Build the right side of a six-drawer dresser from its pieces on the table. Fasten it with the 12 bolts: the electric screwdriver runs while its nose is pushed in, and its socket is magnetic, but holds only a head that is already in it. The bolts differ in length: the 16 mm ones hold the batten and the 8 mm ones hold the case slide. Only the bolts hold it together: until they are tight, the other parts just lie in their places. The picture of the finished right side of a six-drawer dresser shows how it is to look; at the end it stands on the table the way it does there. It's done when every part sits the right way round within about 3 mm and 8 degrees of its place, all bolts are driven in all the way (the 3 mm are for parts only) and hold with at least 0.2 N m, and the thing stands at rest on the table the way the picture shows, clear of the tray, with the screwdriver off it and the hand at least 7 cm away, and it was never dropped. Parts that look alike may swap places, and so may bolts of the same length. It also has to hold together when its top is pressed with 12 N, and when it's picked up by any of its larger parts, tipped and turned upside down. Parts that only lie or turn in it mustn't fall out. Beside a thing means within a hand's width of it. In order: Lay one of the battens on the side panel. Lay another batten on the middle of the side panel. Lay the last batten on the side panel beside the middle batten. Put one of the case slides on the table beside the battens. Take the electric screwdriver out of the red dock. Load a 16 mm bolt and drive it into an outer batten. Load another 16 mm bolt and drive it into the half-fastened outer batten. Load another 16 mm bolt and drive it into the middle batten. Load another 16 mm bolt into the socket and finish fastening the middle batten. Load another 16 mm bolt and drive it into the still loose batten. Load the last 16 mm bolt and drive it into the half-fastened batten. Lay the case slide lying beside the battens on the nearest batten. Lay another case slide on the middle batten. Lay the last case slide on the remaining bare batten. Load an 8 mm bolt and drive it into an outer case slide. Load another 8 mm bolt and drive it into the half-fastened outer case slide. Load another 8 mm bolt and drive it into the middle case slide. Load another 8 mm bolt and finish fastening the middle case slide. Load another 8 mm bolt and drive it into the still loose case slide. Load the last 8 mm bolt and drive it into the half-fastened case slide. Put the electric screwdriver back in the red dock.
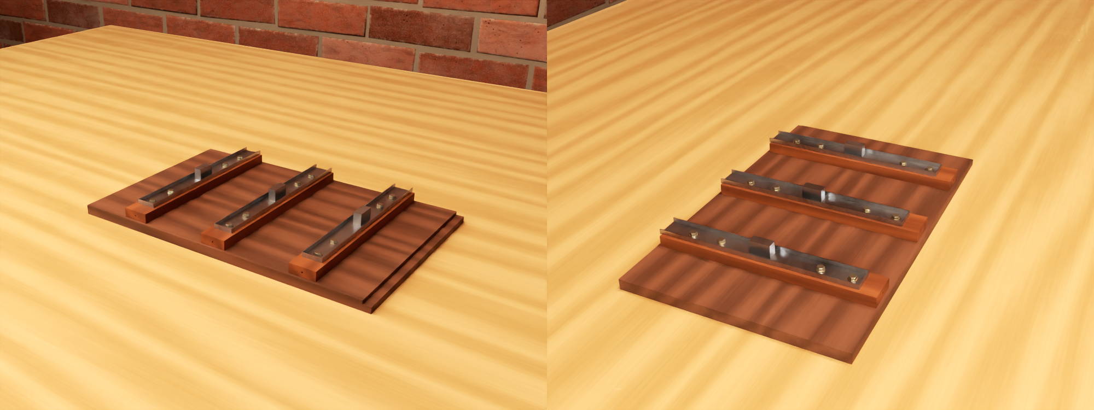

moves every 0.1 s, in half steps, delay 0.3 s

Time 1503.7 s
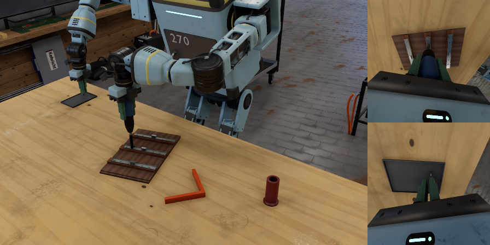C530 R374703685500600500548500588006e399586723 L447670560499600500563500578035e518616528

R502500502500510500500
R502500502
hold
hold
hold
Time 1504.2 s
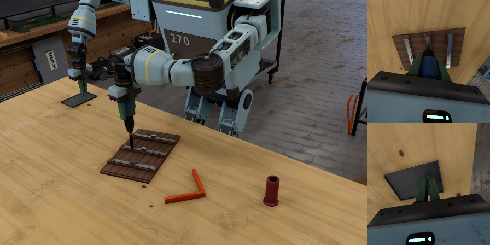C530 R373703686500600500565500576006e399586723 L447670560499600500563500578035e518616528

hold
hold
hold
hold
hold
